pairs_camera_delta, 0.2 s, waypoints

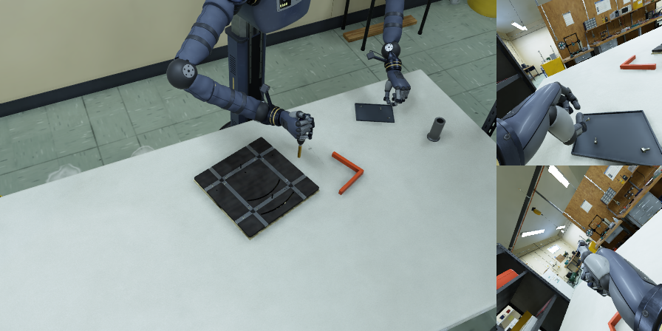R 234 -149 1578, 99 -11 -8, 1 64 -77, 0, tips 54 100 78, 22 34 62, 5 30 59, -12 27 53, -27 39 71. L 548 -230 1910, -16 92 36, -33 -39 86, 0, tips 18 -36 106, 18 -59 108, 6 -44 74, -10 -40 66, -21 -39 59. Base. Camera 1369, 0 -64 -77

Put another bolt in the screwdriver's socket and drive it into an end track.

R: position x=+27 y=-36 z=+24 rotation rx=+0.0 ry=-4.9 rz=-5.0 thumb thumb_x=+0 thumb_y=+0 thumb_z=+0 index index_x=+0 index_y=+1 index_z=-1 middle middle_x=+0 middle_y=+2 middle_z=+0 ring ring_x=+1 ring_y=+1 ring_z=-2 little little_x=+0 little_y=+1 little_z=-3 | L: position x=-1 y=-3 z=+6 rotation rx=-0.5 ry=-7.8 rz=-4.6 grip=-1 thumb thumb_x=+0 thumb_y=+0 thumb_z=+0 index index_x=+0 index_y=+0 index_z=+0 middle middle_x=+0 middle_y=+0 middle_z=+0 ring ring_x=+0 ring_y=+0 ring_z=+0 little little_x=+0 little_y=+0 little_z=+0 | base forward=+0 left=+0 turn_left=+0.0
